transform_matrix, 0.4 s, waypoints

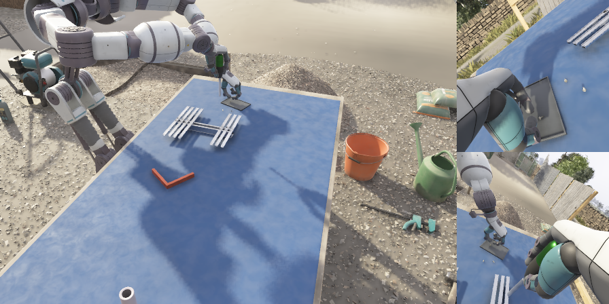R 743 -21 329, 8 19 -98, 33 92 20, 17, tips 21 38 153, 33 74 154, 8 76 154. L 704 312 22, 3 0 -100, -99 16 -3, 0, tips 24 -44 133, 27 -73 135, 8 -54 93. Base. Camera 1231 -1426 968, -24 77 -59, 95 31 2
right matrix: -0.942 0.327 0.080 0.743 0.336 0.923 0.188 -0.021 -0.013 0.204 -0.979 0.329; gripper: 0.017; thumb: 0.021 0.038 0.153; index: 0.033 0.074 0.154; middle: 0.008 0.076 0.154
left matrix: -0.159 -0.987 0.033 0.704 -0.987 0.159 -0.003 0.312 -0.002 -0.033 -0.999 0.022; gripper: 0.000; thumb: 0.024 -0.044 0.133; index: 0.027 -0.073 0.135; middle: 0.008 -0.054 0.093
base: 0.000 0.000 0.000

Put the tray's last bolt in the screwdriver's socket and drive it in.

right matrix: -0.942 0.327 0.081 0.743 0.336 0.923 0.188 -0.021 -0.013 0.204 -0.979 0.330; gripper: 0.002; thumb: 0.024 0.067 0.142; index: 0.031 0.060 0.149; middle: 0.008 0.061 0.147
left matrix: -0.149 -0.988 0.034 0.702 -0.989 0.149 -0.004 0.303 -0.001 -0.034 -0.999 0.015; middle: 0.008 -0.054 0.092
